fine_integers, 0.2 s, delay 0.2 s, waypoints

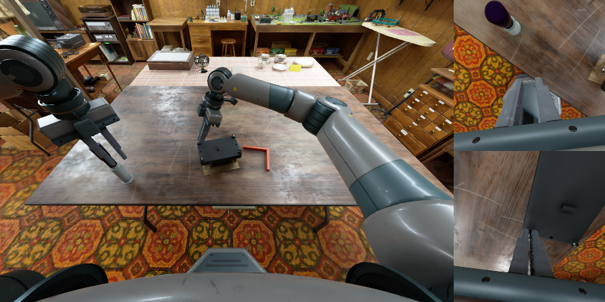R 590 112 900, -12 35 -93, -95 -32 0, 4. L 407 331 1008, 0 0 -100, 70 -71 0, 22. Base. Head 0 50. Camera 132 2 1369, 64 0 -77, 0 -100 0
59005,11232,89966,-23436,16859,4559,450,40733,33145,100799,-29026,-11919,0,2216,0,0,0,-11,8714

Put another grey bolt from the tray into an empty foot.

59126,11026,89689,-23432,16963,4465,0,40734,33137,100799,-29019,-11922,-12,2216,15,-72,8,-8,8728
